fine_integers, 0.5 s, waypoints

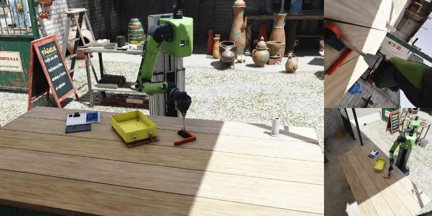R 563 -305 935, 76 -64 -14, 62 77 -13, 0, tips 36 64 103, 20 35 73, 5 34 72, -9 30 67. Base. Camera 1939 -1205 1590, -81 46 -37, 50 86 -3
56329,-30493,93523,4852,16838,-6139,0,3611,6356,10283,1961,3495,7259,536,3434,7174,-919,2996,6739,0,0,0

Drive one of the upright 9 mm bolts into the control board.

56344,-30562,93338,4844,16934,-6119,0,3304,7345,9702,2082,4293,5455,542,4333,5272,-1060,4205,4747,2,0,-6
